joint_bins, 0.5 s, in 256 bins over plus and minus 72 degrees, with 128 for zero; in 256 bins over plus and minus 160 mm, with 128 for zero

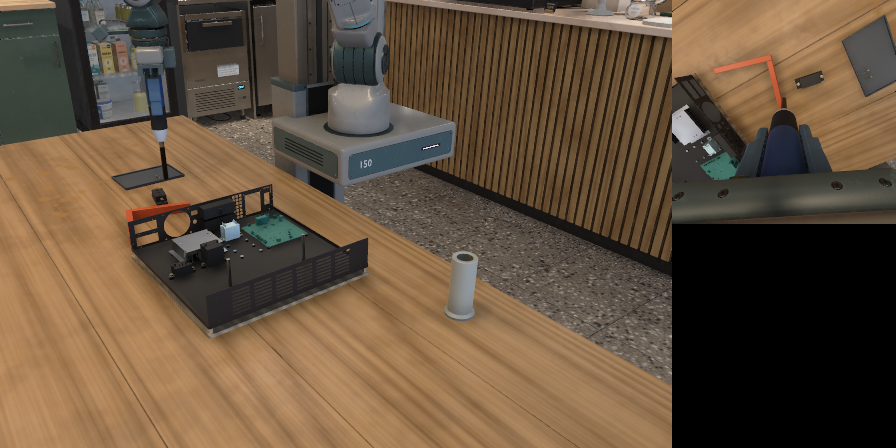R joints 53 32 -63 110 33 60 -16, -29 -446 989, 0 0 -100, -91 41 0, 32. Torso joints 500. Base. Camera 1146 -868 1304, -72 54 -43, 59 81 0

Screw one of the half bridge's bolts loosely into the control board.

136 133 134 130 134 122 123 0 128 128 128 128
